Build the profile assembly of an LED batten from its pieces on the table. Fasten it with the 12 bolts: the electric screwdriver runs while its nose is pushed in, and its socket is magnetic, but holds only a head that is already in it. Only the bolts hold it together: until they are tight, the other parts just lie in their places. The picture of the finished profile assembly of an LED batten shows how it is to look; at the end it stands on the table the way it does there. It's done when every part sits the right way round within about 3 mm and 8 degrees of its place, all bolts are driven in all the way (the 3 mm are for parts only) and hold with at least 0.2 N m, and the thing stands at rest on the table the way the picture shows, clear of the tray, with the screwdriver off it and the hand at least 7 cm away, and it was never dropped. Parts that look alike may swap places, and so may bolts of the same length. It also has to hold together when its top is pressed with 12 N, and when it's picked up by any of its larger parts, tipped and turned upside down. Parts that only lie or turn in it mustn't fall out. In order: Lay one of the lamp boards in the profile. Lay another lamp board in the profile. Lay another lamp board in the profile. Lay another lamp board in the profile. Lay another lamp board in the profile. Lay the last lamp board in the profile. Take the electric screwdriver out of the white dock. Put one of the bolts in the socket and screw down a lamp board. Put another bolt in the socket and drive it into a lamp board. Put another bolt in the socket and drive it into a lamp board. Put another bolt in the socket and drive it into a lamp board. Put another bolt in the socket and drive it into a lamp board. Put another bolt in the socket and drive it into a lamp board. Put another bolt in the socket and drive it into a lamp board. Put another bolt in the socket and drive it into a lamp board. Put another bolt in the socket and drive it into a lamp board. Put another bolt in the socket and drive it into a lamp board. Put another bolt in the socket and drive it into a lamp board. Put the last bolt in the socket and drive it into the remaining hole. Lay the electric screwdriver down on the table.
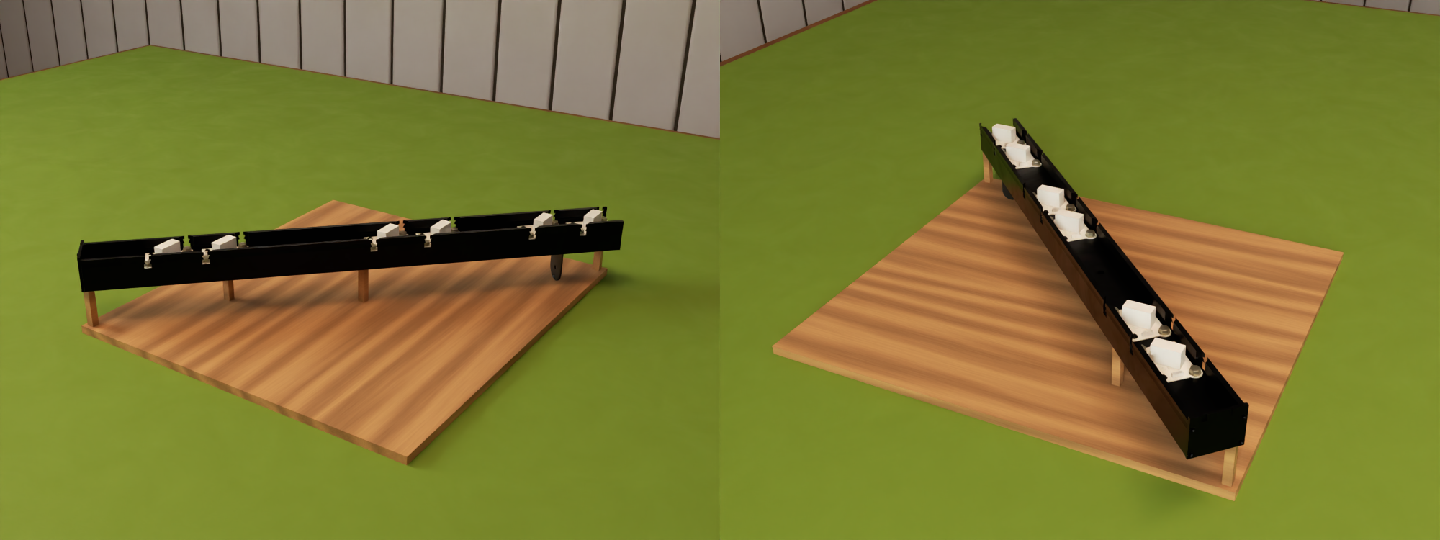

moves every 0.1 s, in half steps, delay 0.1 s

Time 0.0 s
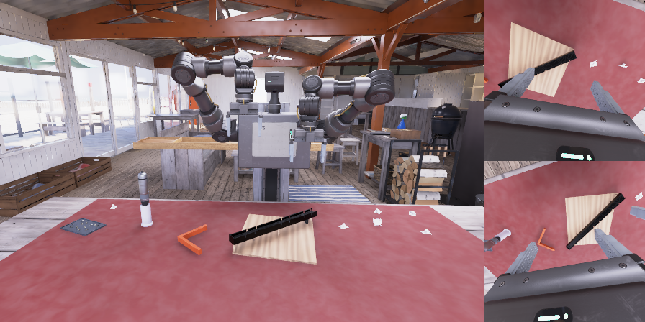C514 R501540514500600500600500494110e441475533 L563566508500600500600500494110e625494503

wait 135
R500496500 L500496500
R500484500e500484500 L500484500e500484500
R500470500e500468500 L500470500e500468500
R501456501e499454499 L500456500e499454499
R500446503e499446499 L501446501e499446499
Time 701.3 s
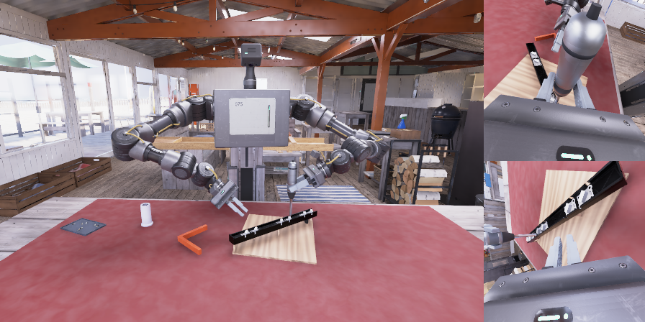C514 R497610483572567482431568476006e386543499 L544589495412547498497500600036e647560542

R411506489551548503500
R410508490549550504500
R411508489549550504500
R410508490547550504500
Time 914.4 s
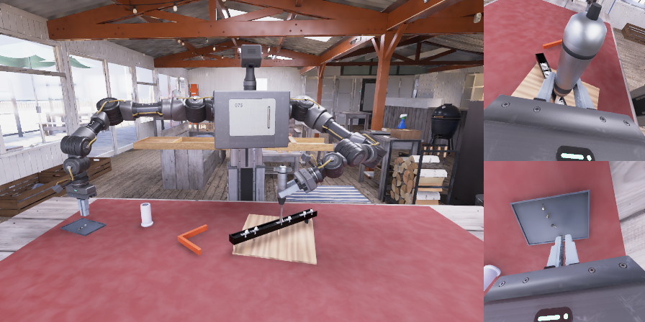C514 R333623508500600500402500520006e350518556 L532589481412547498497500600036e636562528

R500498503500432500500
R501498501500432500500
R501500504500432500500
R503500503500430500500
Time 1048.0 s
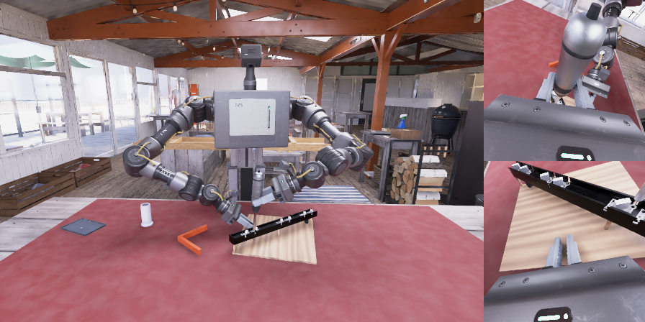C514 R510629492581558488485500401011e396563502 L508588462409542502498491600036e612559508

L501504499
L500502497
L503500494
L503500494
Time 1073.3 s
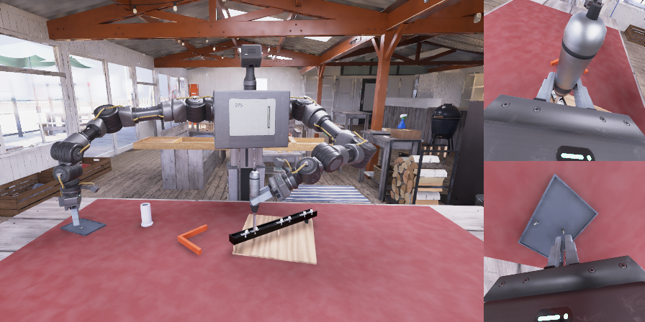C514 R333626494501600500545500410006e354525543 L507589464412548498498500600036e615556508

R500508503
R500508503500506500500
R501510501
R501508501500506500500
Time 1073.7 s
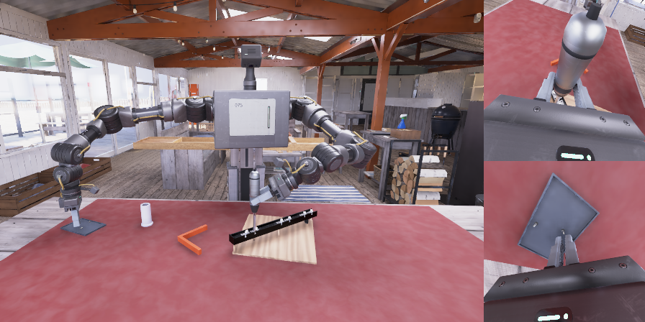C514 R333628494501600500541500409006e354526542 L507589464412548498498500600036e615556508

R501508501
R500508500
R500508500
R500508500
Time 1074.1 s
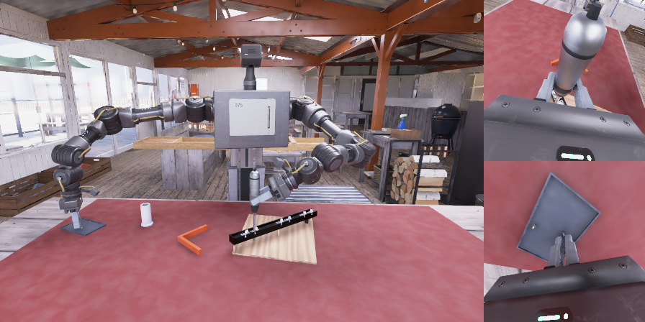C514 R333630494501600500540500408006e354527542 L507589464412548498498500600036e615556508

R500506500
R500506500
hold
R501502501
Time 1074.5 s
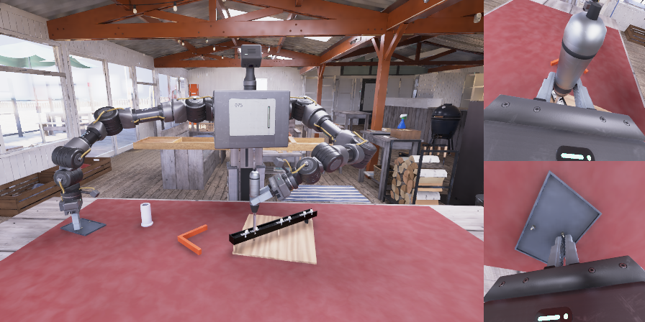C514 R333631494501600500540500408006e354528541 L507589464412548498498500600036e615556508

R500502500
R500504500
hold
R500502503
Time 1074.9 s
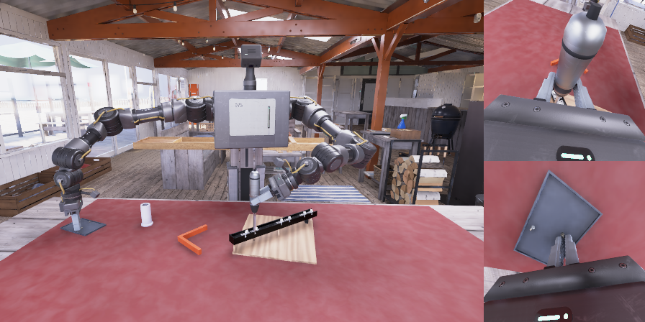C514 R333632494501600500540500408006e354528541 L507589464412548498498500600036e615556508

R500504503
R500500500
hold
R500500500
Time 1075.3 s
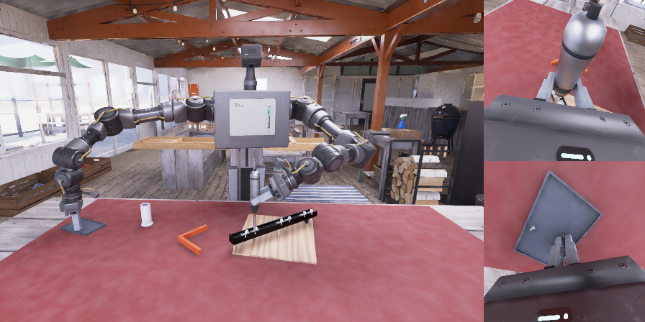C514 R333632494500600500540500408006e354528541 L507589464412548498497500600036e615556508

hold
hold
hold
R500500503500500500494
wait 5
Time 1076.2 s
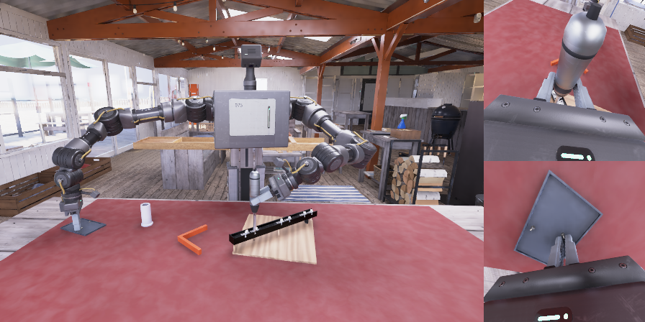C514 R333632494500600500540500408006e354528541 L507589464412548498497500600036e615556508

hold
hold
hold
hold
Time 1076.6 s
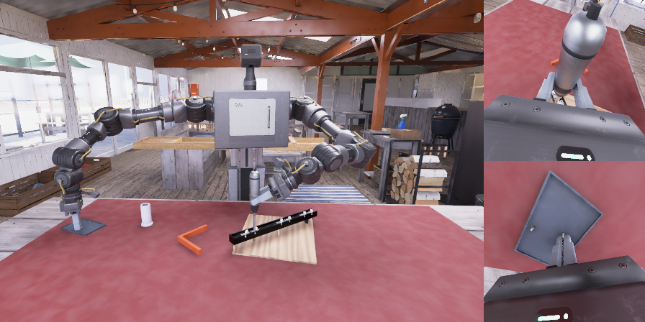C514 R333632495500600500540500408002e354528541 L507589464412548498498500600036e615556508

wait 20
R501498501500498500500
R507498507499492499500 L501494501
R514496512499482496500 L501490501
R523492520497468494500 L501486501
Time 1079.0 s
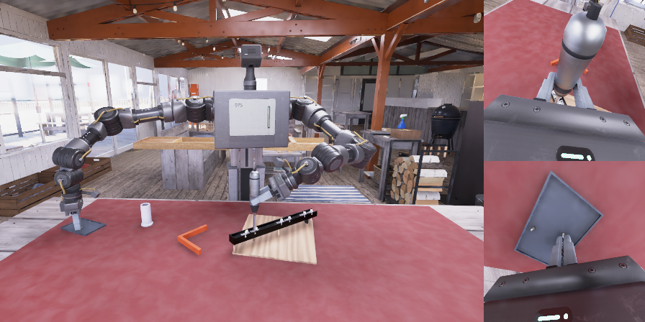C514 R333632495501600500543499410002e354527543 L507589464412548498498500600036e615556507

R530488524496456490500 L500486500
R538486533494446487500 L500486500
R544486536492440485500 L501486501
R546484539489434485500 L500484503
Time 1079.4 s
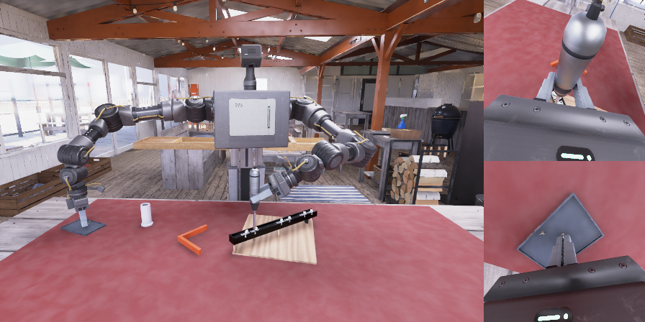C514 R340630500508600498569493428002e352522550 L506586464412548498498500600036e615555507

R545482538488434487500 L498480504
R545482538485434487500 L497478506
R546484539485434487500 L492478510
R546484539482434486500 L489480515
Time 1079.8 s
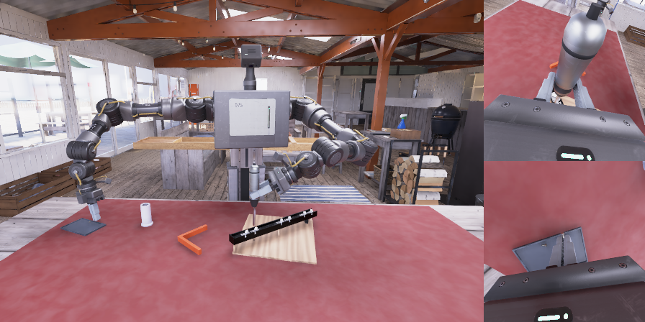C514 R350626509520598495594479473002e350517558 L506582465412548498498500600036e615553506

R546484539481436488500 L485482519
R546482539478436488500 L483486523
R546482539478436488500 L480490526
R545482540476436489500e500480535 L479494530
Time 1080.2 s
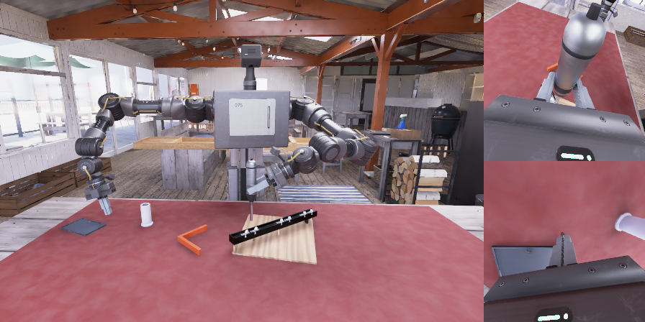C514 R358623515529595493595472514002e350511565 L503580469412548498497500600036e614554506

R546482539474436489500 L477494531
R545482538472438490500 L479494530
R546482539471438491500 L477494529
R546484539468440491500 L477494529
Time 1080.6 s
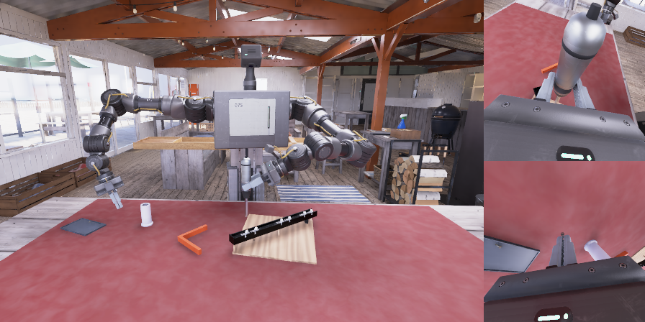C514 R367620523539591491577473558002e350507571 L498579475412548498497500600036e613555506

R546484539467440490500 L479494530
R545482538465442491500 L480494529
R546484536464442493500 L479494530
R548484532464444493500 L477494529
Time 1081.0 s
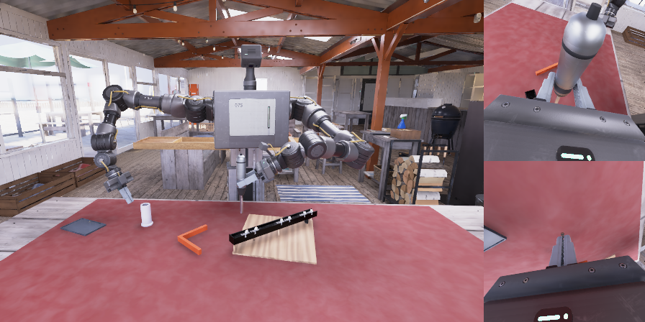C514 R376617530549587488545487588002e351502576 L494578480412548498497500600036e611557506

R550488528461444492500 L476494530
R550488522459444494500e501496513 L477494529
R550490519459446494500 L479494530
R553490514456446494500 L479492530
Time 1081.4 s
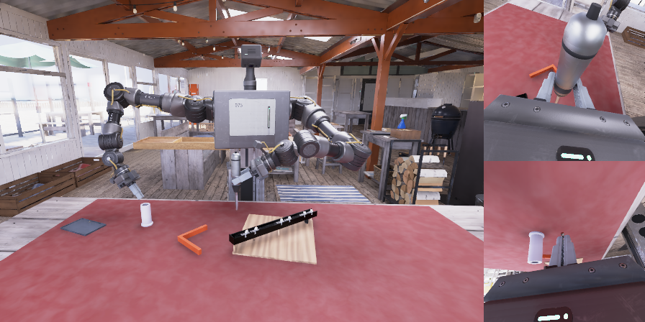C514 R386614536558581486508511599002e351501578 L489578486412548498497500600036e608558506

R555492510456448494500 L477494531
R555492504454448493500 L479494527
R554494500452450495500 L477494529
R554496494449452495500 L477494529
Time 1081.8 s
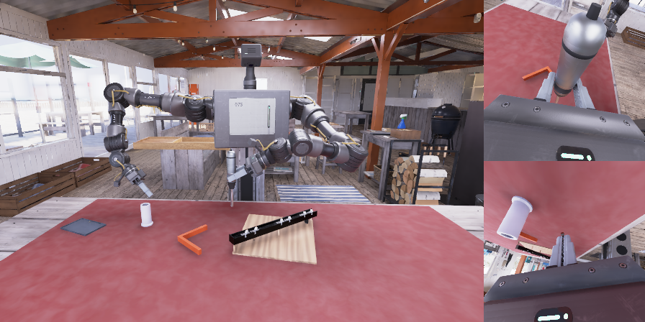C514 R397613537566573485474541587002e351502576 L485577492412548498497500600036e604559505

R557498491449454495500 L476494530
R559502487448454496500 L479494530
R559502485448456496500 L479494530
R557502483446458497500 L480494529
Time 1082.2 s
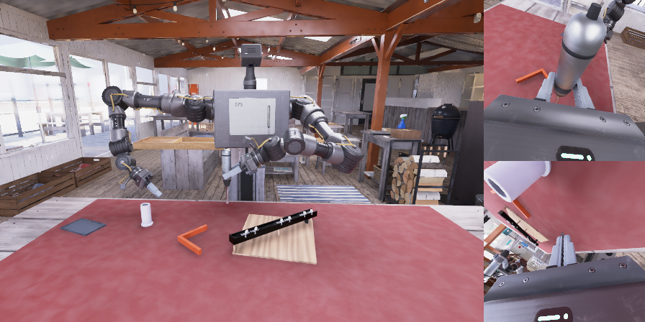C514 R410613535574564482451571550002e350507571 L480576498412548498497500600036e600560504

R559500482444460497500 L477494529
R559502482444460497500 L477494529
R557502483444462497500 L479494530
R559502485441462497500 L479494530
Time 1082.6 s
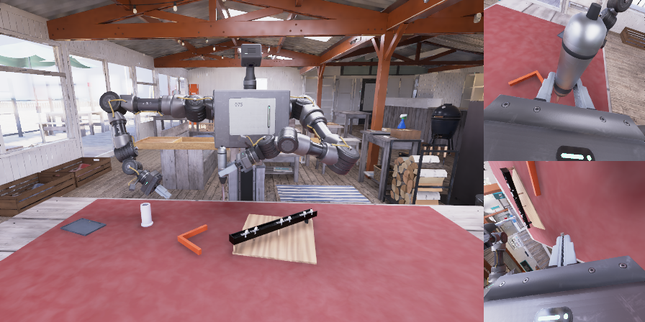C514 R420613531580557481444582511002e350513565 L476575503412548498497500600036e595561503

R559500485441466497500 L480494529
R560500483441466497500 L479494530
R557500483439468498500 L479492530
R557502483439470498500 L479494527
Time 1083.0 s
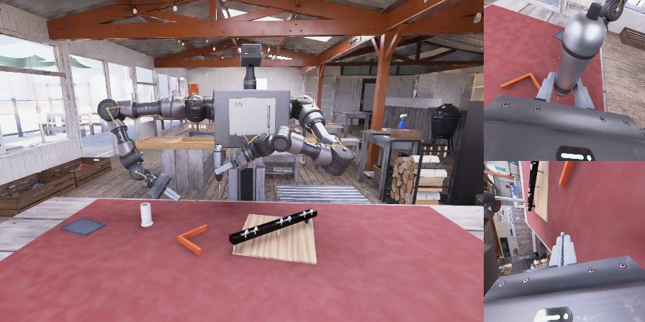C514 R433613527586546479450575458002e350522557 L471574510412548498497500600036e590562502

R557502483439472498500 L480494526
R560500483436474498500 L483496523
R557500483435476500500 L486498521
R559500485435476500500 L488504519
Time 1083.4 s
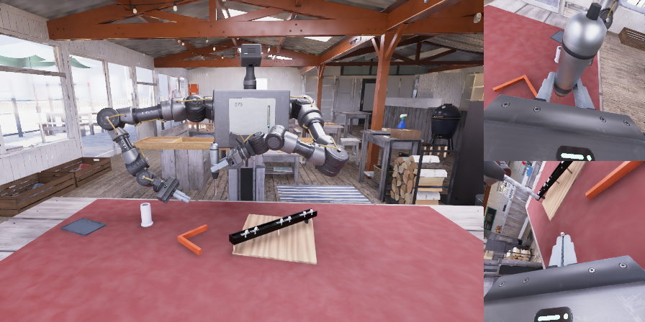C514 R443614524590537478460553425002e353531550 L467574514412548498497500600036e585563502

R557500483435478500500 L489508515
R557500483435480500500e522550459 L492512510
R559500485442484499500 L497514506
R565500482459490499500 L500514503
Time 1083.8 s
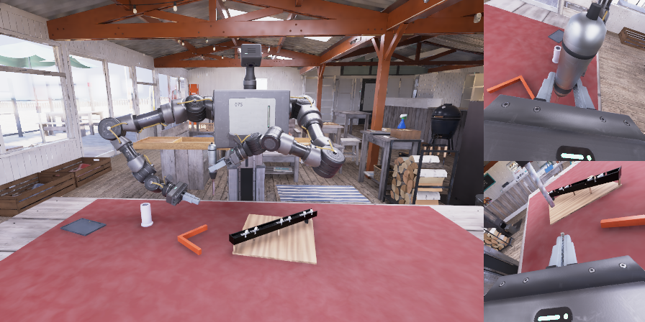C514 R455614521594527478473514405002e357541542 L465576517412548498498500600036e583566503

R564502485479494500500 L503510500
R557502489492498500500 L503508500
R539500492497500500500 L501506499
R519500497 L500504500
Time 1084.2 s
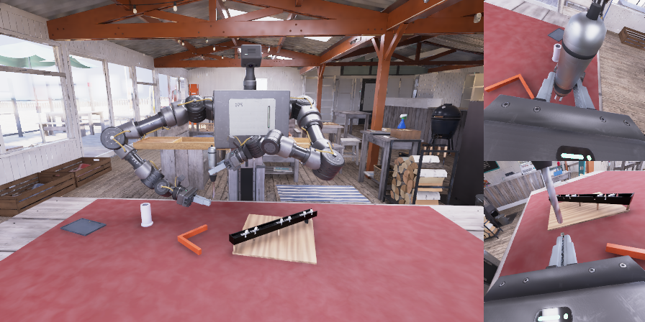C514 R467614518595523477477500403002e361548537 L465578517412548498497500600036e584568504

hold
hold
R500498500
hold
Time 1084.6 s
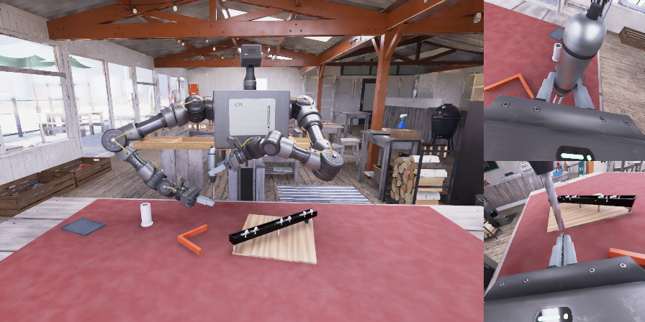C514 R468614517595523477477500403002e361549537 L465579517412548498497500600036e584568505

hold
hold
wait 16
R501500501500500500509
R501498501
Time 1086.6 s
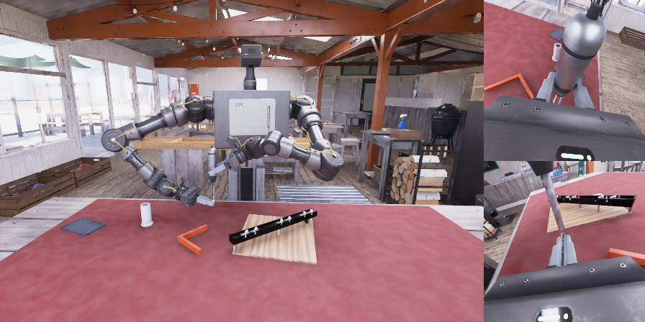C514 R468614517595523477477500403002e361549537 L465579517412548498498500600036e584568505

R501496501500500500509
R501494499500500500509
R501492499
R501492499
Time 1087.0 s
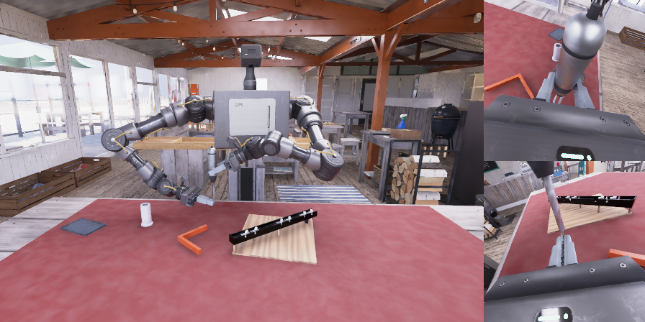C514 R468613517595523477477500403002e361548537 L465579517412548498498500600036e584568505

R503494500500500500509
R503494500
hold
R500496500
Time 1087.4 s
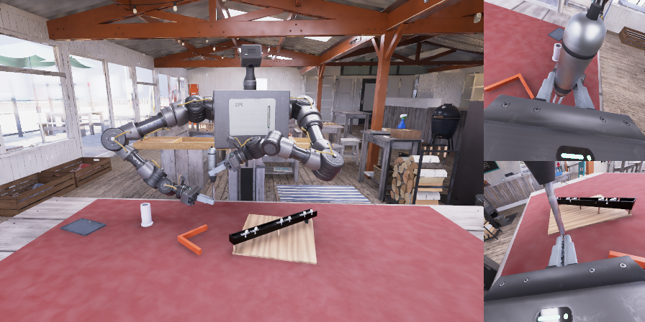C514 R469612517595523477477500403003e361548537 L465579517412548498498500600036e584568505

R500494500
hold
R500494500
R500492500500500500509
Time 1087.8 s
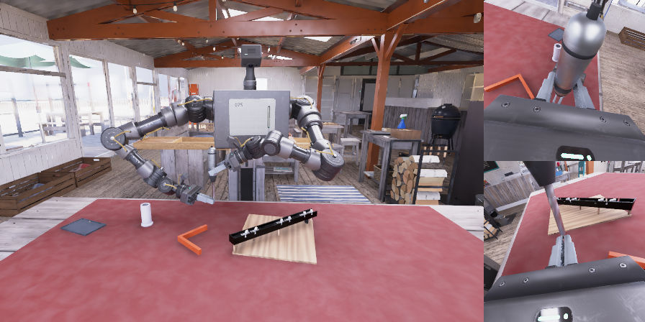C514 R468612517595523477477500403003e361547537 L465579517412547498498500600036e584568505

R500492500
R500494500
R500492500
R500492500
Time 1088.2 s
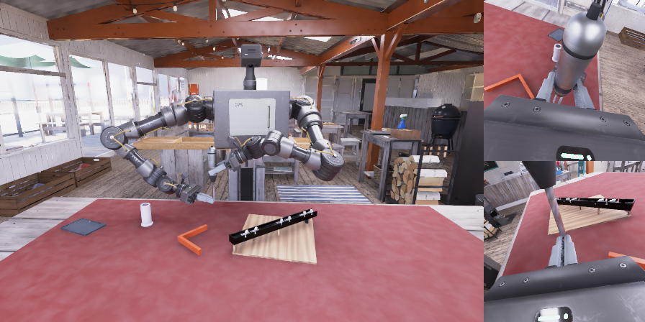C514 R468611517594524477477500403003e360546537 L465579517412547498497500600036e584568505

R500498500500500500500 L501498501500500500500
R501500501499500499500
hold
L500500500
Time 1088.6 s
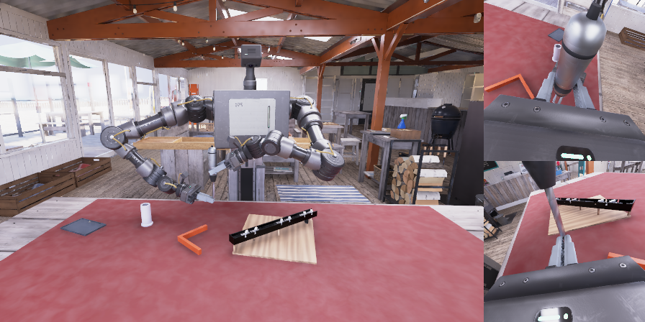C514 R468611517594524477477500403003e360546537 L465578517412547498498500600036e584568504

hold
R500498500
hold
R500498500500500497500
R501496499498500486500
R503494500494500473500
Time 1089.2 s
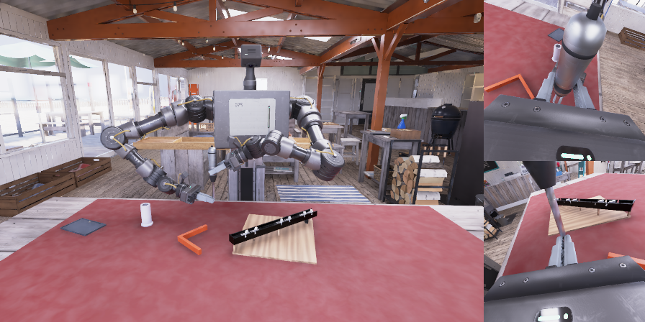C514 R468611517595521477477500403003e361547537 L465578517412547498497500600036e584568504

R503490500492500467500
R503488500492500467500
R503488500494500478500
R501488501
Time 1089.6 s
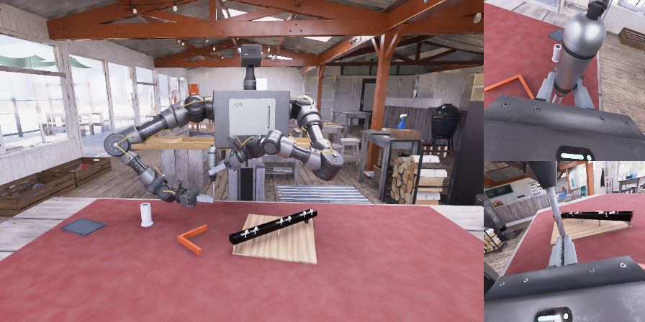C514 R469609517597501477477500403003e364555537 L465578517412547498497500600036e584567504

R501490501499500496500
R501496501
R503504500
R501506499
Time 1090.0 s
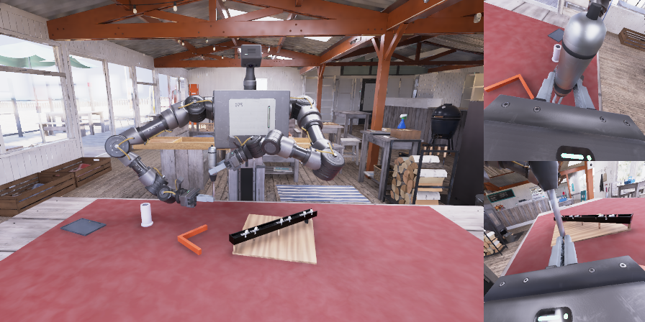C514 R469609517597500476476500403003e364555537 L465578517412547498497500600036e584568504

hold
R500500500500500500500
hold
hold
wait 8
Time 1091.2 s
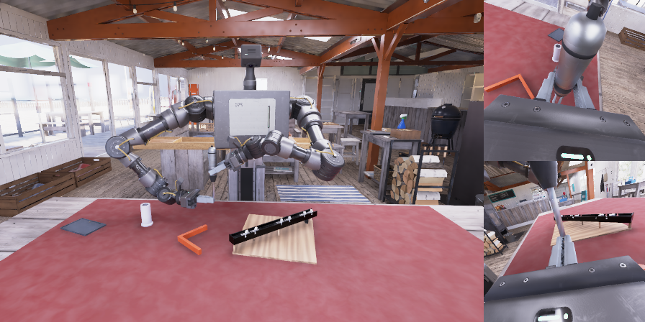C514 R469610517597500477477500403003e364556537 L465578517412547498498500600036e584568504

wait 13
R501500501500500500514
R501500501500500500508 L500498500
R496500501 L500492500
R487498504 L500482500
R471502507 L501476501
R458502511 L501474501
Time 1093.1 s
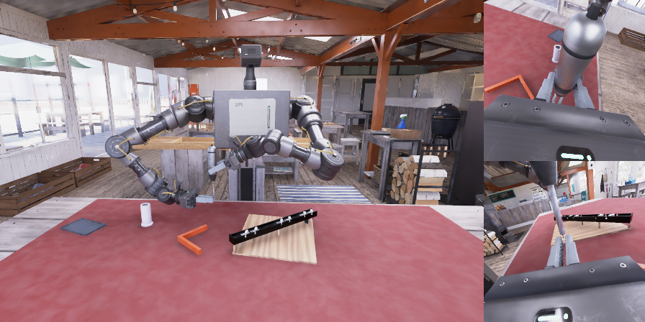C514 R466610517597500477477500403011e363554538 L465576517412547498497500600036e583566503

R463502509 L500480500
L500488500
R497500503
hold
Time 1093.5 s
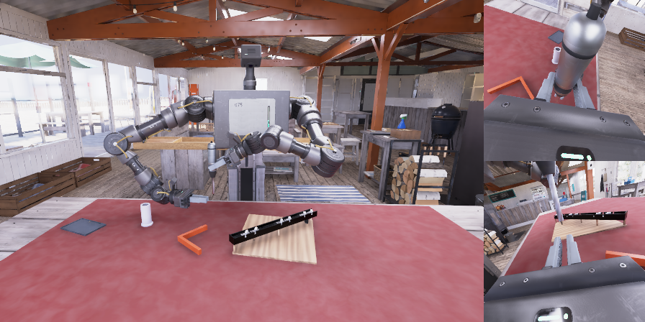C514 R462610519597500477477500403011e361552540 L465574517412547498497500600036e582563501

L501498501
hold
hold
hold
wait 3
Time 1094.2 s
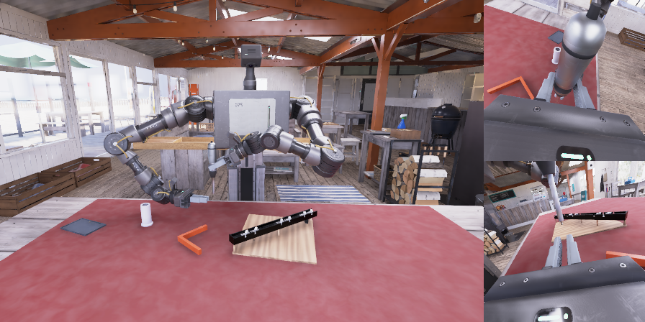C514 R462610519597500477477500403011e361552540 L465574517412547498498500600036e582563502

hold
hold
hold
hold
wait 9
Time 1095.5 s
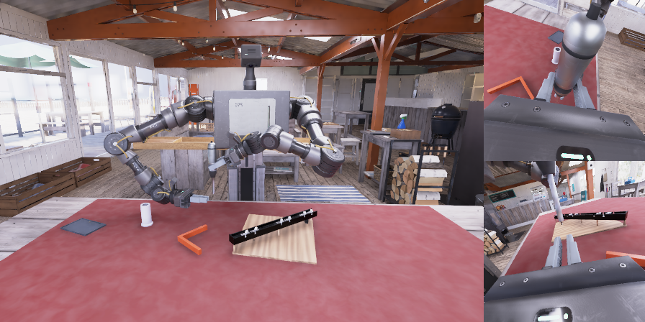C514 R462610519597500477477500403011e361552540 L465574517412547498498500600036e582563502

hold
hold
hold
hold
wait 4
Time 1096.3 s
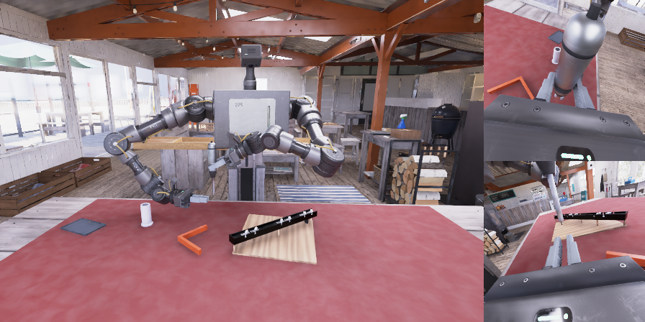C514 R462610519597500477477500403011e361552540 L465574517412547498497500600036e582563502

hold
hold
hold
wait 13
R486496499 L508498490
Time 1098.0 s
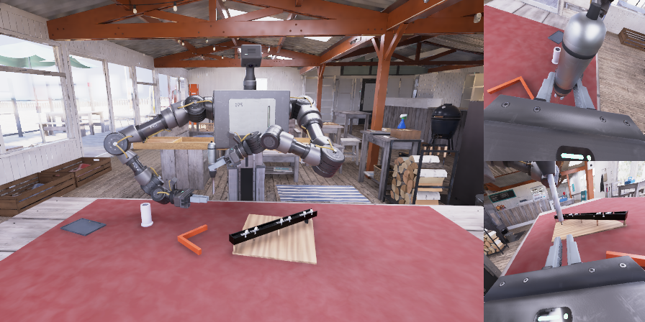C514 R462610519597500477477500403011e361552540 L465574517412547498497500600036e582563502

R470492497500500503500 L518498478
R484476479502500509500 L530500462
R518456454503500516500 L539500451
R544448433503500519500 L545502440
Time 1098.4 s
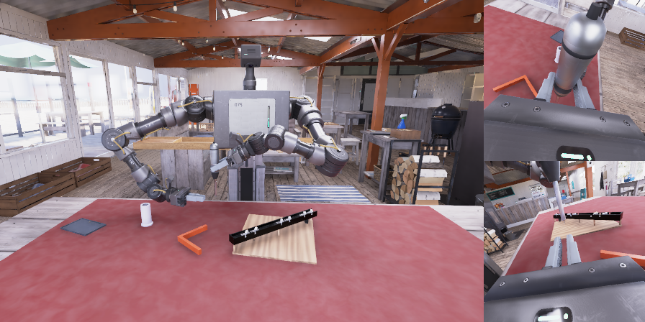C514 R460605514597505476476500403011e359545541 L470574510412548498498500600036e589562502

R555454426505500520500 L550502433
R558472421506500522500e514484450 L550502430
R561490415506500522500 L550502430
R562506411505500523500 L552502429
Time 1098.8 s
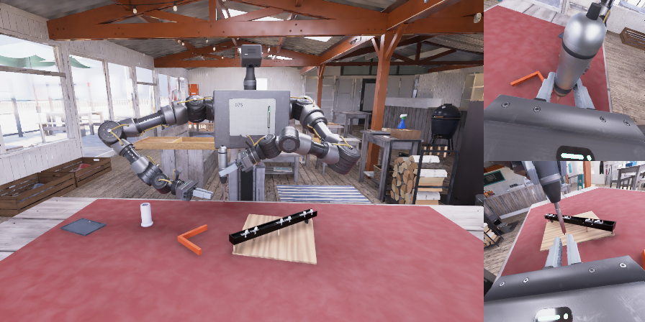C514 R471599498595520477476500403011e361542532 L480575497412547498498500600036e600560503

R562516411505500520500 L552502429
R560520411505500520500 L553502430
R561522412505500520500 L552502432
R561522412503500521500 L550502433
